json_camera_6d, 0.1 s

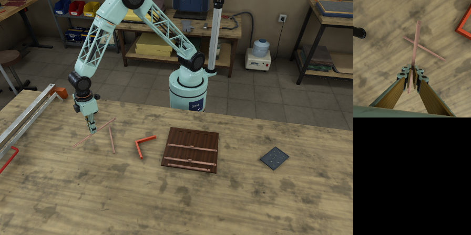R -494 70 1377, -6 74 67, 64 55 -54, 6. Base. Camera 1120, 0 -71 -70
{"arm": {"position": [-0.494, 0.070, 1.377], "rotation": [0.768, -0.398, 0.501, 0.638, 0.545, -0.544], "gripper": 0.006}, "base": [0.000, 0.000, 0.000]}

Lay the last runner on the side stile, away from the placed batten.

{"arm": {"position": [-0.438, 0.067, 1.378], "rotation": [0.842, -0.352, 0.408, 0.537, 0.614, -0.578], "gripper": 0.000}, "base": [0.000, 0.000, 0.000]}
